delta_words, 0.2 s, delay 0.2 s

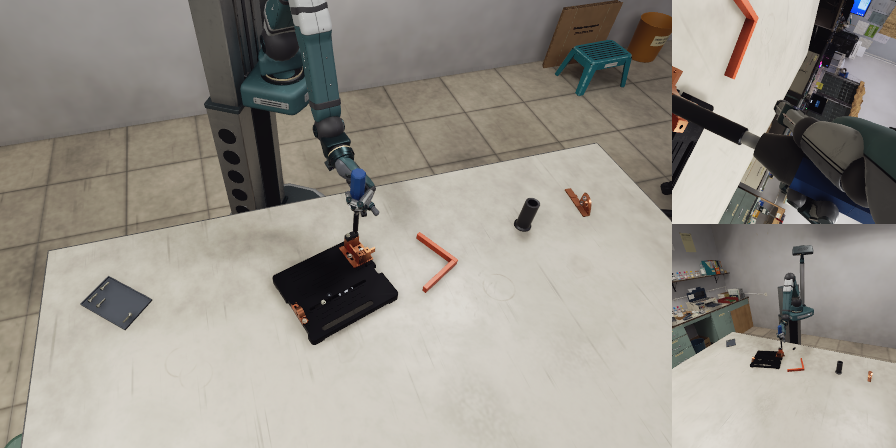R 39 856 745, -27 41 -87, 95 -1 -30, 0, tips 65 96 79, 21 33 82, 5 28 67. Base. Camera 1047, 0 76 65, 100 0 0

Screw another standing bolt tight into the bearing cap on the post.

R up 3 tipaway 0 open 1t499499501i500499490m500505491 B500500500
